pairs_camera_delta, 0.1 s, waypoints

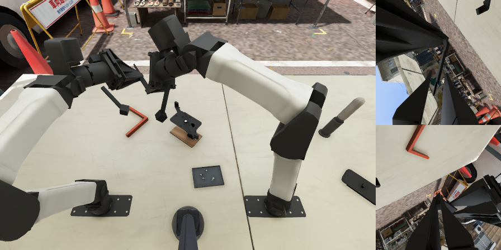R -121 -111 545, -60 -3 80, -80 -2 -60, 8. L -163 -157 558, 61 -42 67, -59 32 74, 22. Camera 639, 0 -62 -78

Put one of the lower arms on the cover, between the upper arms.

R: position x=+0 y=+0 z=+0 rotation rx=-0.3 ry=-0.3 rz=-0.5 grip=-8 | L: position x=+0 y=+1 z=-2 rotation rx=-0.4 ry=+0.0 rz=-0.2 grip=-1
